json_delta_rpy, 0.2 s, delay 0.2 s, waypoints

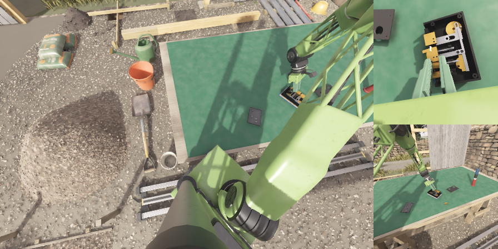R 844 98 30, -2 -61 -79, -100 3 0, 16. Base. Camera -21 235 713, 25 26 -93, 72 -69 0

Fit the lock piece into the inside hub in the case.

{"arm": {"position": {"x": 0.1, "y": 0.0, "z": -5.1}, "rotation": {"roll": 0.0, "pitch": 0.0, "yaw": -0.5}, "grip": 0.00}, "base": {"forward": -0.2, "left": 0.3, "turn_left": 0.0}}
